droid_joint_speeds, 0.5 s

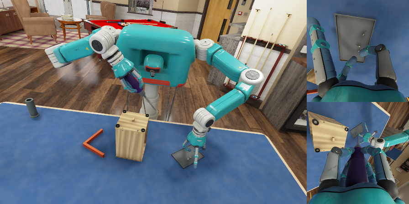R joints 72 43 -42 104 101 -79 11, 430 -43 356, -4 62 -78, 48 70 53, 25, tips 0 -19 123, 18 0 123, 0 19 122, -19 0 123. L joints 69 53 -88 95 -100 65 148, 456 252 51, -1 0 -100, -1 100 0, 11, tips 0 12 111, 93 0 111, 0 -12 111, -96 0 109. Torso joints 471. Base. Camera 1038 39 695, -83 -1 -55, -9 99 11

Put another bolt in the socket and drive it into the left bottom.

[-0.16, -0.24, -0.08, -0.02, -0.33, 0.24, -1.74, 0.92, 0.000, 0.000, 0.000, 0.000, 0.000, 0.000, 0.000, 0.000, 0.000, 0.000, 0.000, 0.000, -0.02, -0.02, -0.01, -0.03, -0.01, -0.02, -0.01, 0.91, 0.000, 0.000, 0.000, 0.000, 0.000, 0.000, 0.000, 0.000, 0.000, 0.000, 0.000, 0.000, 0.011, 0.000, 0.000, 0.000]
